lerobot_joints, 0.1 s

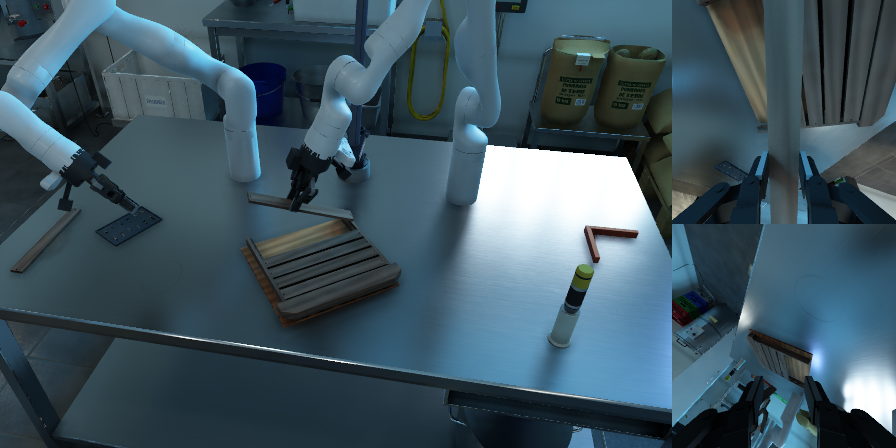R joints -48 49 -25 74 -23 85 -13, 530 -429 205, 0 75 -67, -74 -45 -50, 44. L joints 25 27 -20 100 -9 35 30, 428 -68 197, 9 -40 -91, 91 41 -9, 30. Camera 1415 218 914, -78 -15 -61, -19 98 0
{"right_j1.pos": -47.7, "right_j2.pos": 49.5, "right_j3.pos": -24.8, "right_j4.pos": 74.1, "right_j5.pos": -23.2, "right_j6.pos": 84.5, "right_j7.pos": -13.3, "right_grip.pos": 52, "left_j1.pos": 25.3, "left_j2.pos": 27.4, "left_j3.pos": -19.5, "left_j4.pos": 99.9, "left_j5.pos": -8.8, "left_j6.pos": 34.5, "left_j7.pos": 29.8, "left_grip.pos": 35}

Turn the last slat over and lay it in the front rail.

{"right_j1.pos": -48.4, "right_j2.pos": 48.7, "right_j3.pos": -24.1, "right_j4.pos": 72.5, "right_j5.pos": -18.1, "right_j6.pos": 83.8, "right_j7.pos": -7.5, "right_grip.pos": 52, "left_j1.pos": 40.8, "left_j2.pos": 28.5, "left_j3.pos": -6.7, "left_j4.pos": 96.9, "left_j5.pos": -3.4, "left_j6.pos": 39.9, "left_j7.pos": 17.5, "left_grip.pos": 24}
